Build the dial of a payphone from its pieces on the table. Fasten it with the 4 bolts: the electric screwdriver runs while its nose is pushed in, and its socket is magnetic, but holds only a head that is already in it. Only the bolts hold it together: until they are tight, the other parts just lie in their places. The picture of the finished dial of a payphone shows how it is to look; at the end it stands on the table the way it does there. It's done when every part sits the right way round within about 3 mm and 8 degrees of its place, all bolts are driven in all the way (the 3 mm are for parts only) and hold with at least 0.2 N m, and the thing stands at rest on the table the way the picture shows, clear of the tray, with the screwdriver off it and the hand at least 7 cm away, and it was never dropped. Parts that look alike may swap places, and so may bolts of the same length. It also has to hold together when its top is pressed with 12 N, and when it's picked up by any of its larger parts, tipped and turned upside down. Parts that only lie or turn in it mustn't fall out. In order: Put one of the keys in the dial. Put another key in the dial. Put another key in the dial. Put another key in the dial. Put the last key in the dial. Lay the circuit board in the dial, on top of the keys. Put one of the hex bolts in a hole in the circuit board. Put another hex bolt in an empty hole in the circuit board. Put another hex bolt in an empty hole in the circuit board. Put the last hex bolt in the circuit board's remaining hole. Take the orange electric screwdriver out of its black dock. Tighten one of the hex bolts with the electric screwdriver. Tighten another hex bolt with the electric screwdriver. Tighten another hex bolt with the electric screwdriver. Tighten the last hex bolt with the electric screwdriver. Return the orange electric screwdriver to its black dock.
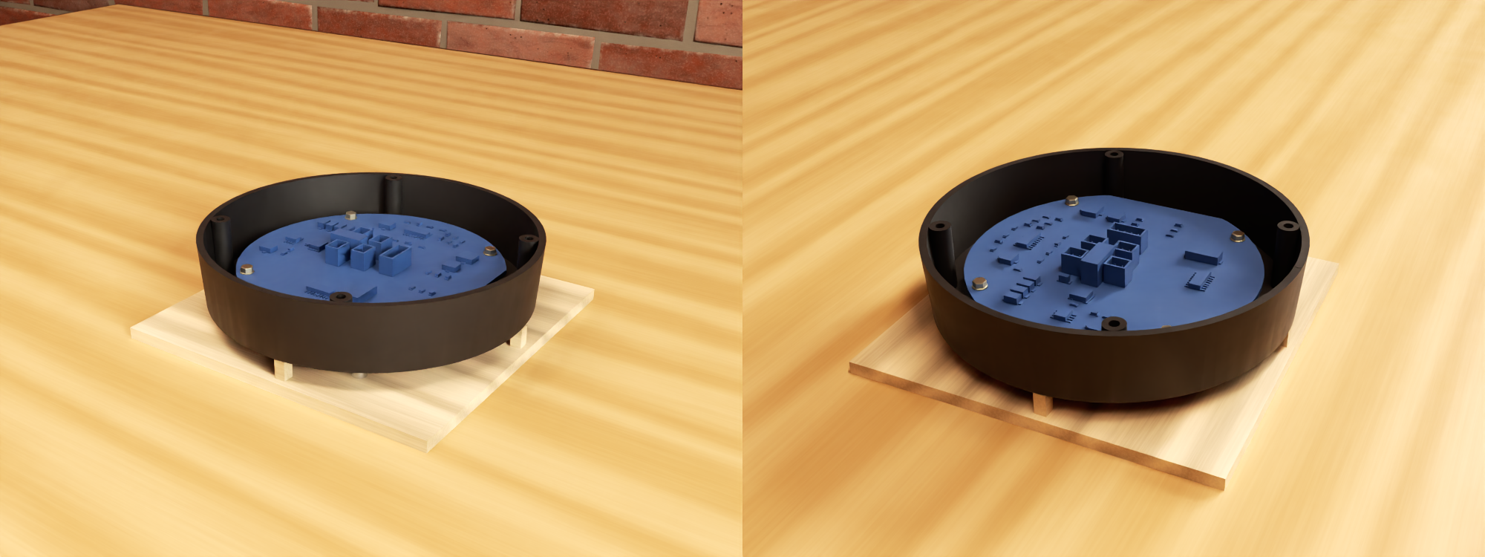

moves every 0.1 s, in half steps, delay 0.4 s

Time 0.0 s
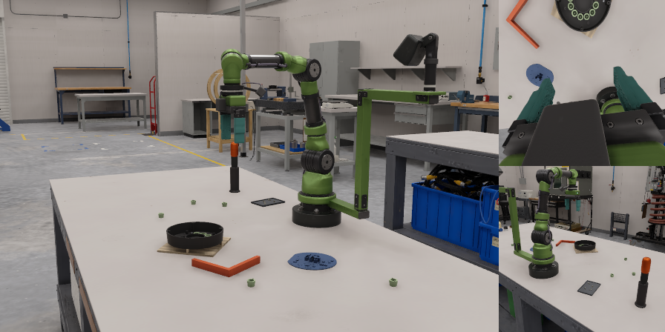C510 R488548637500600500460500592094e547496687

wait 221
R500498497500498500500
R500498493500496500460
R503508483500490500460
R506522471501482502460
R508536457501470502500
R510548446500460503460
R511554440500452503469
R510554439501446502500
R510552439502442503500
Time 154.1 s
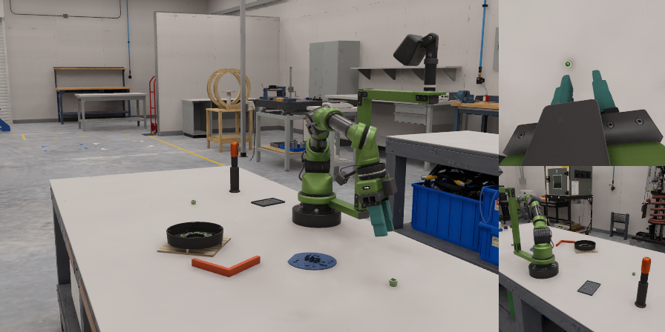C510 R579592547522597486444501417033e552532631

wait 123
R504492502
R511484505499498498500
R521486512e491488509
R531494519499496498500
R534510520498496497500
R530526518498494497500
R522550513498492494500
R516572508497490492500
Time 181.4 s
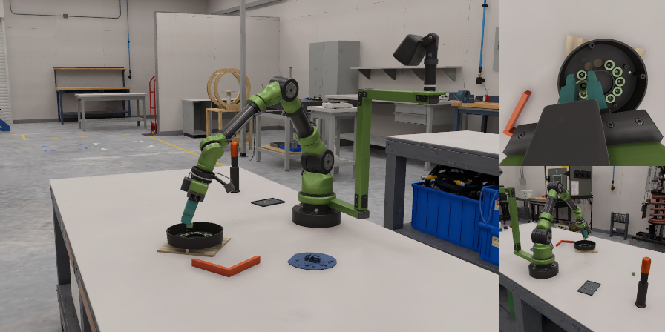C510 R452606624465594500494497600019e526511663

R502526499
R502518499
R500512500
hold
hold
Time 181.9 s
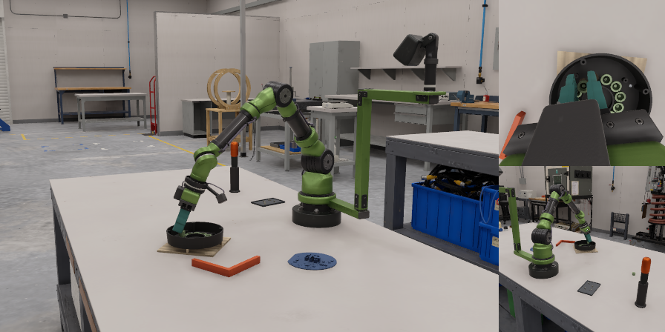C510 R447614627463593501500499600019e522515660

hold
hold
hold
hold
hold
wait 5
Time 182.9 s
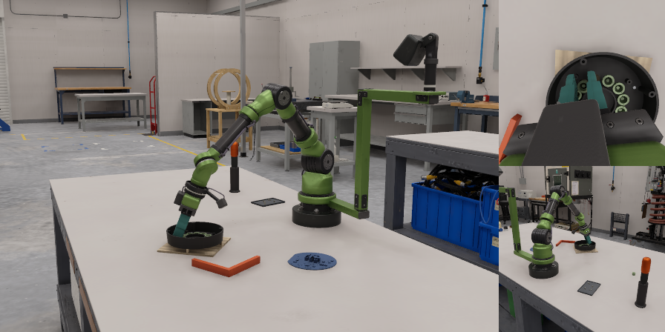C510 R447617627463593501500499600019e521516659

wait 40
R502502499
hold
R500504500
R500504500
R500504500
R500506500
R500508500
R500510500
R500508500
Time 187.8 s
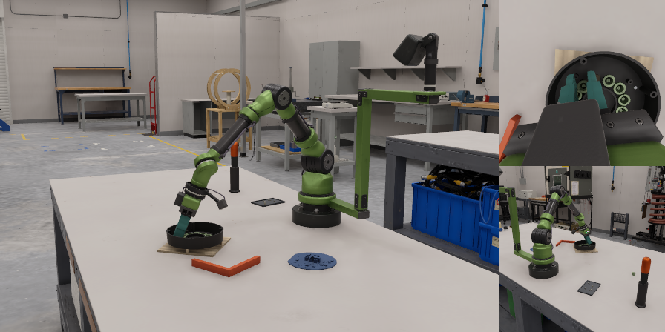C510 R447618627463593501500499600019e521517659

hold
hold
hold
hold
hold
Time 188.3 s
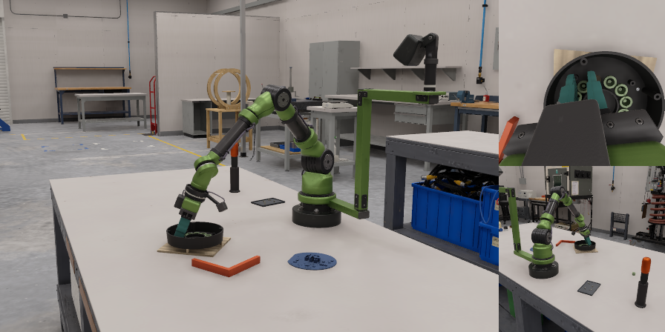C510 R447620627462593501500499600019e520517658

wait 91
R500502500500500500515
R500502500500500500506
hold
hold
R500496500
R500482500
R500466503500500500508
R500462510500500497500
R499468523
R500478547499500496500
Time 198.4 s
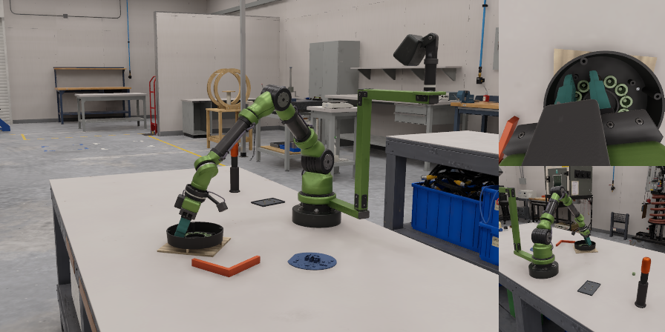C510 R447619627463593501500499600025e520517658

R499486573501500494500
R499494590500498493500
R502500600500498490500
R502504605500500490500
R501506606500500490500
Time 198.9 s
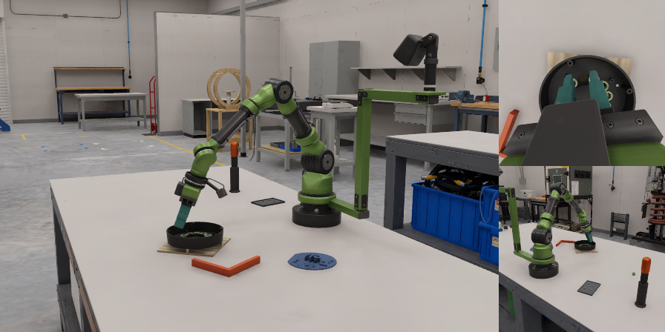C510 R447611635465594501500499600025e522512664

R501506606502500489500
R502506605501500487500
R501504606501498487500
R501506606501498487500
R500506604501500487500
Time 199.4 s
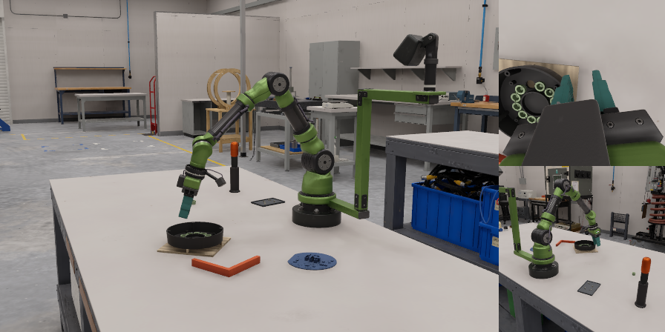C510 R447612663473596501499499600033e521507679

R500506604501500487500
R501504606501498487500
R501506606501498487500
R500506604502500489500
R500506604502500489500
